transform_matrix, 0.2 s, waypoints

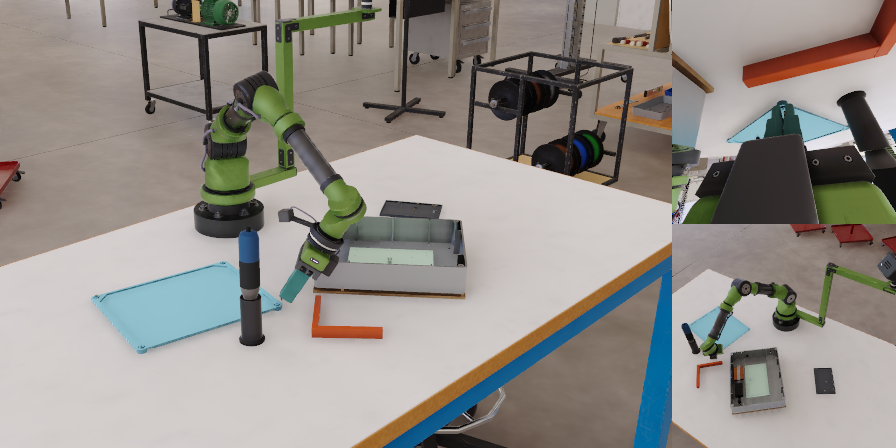R 423 -185 38, -38 -36 -85, 65 -76 3, 6. Camera 1523 -1155 803, -65 65 -39, 71 71 0
matrix: 0.656 0.654 -0.378 0.423 0.549 -0.756 -0.356 -0.185 -0.518 0.026 -0.855 0.038; gripper: 0.006

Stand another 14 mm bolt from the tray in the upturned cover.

matrix: 0.656 0.653 -0.377 0.422 0.549 -0.757 -0.355 -0.185 -0.518 0.026 -0.855 0.038; gripper: 0.004
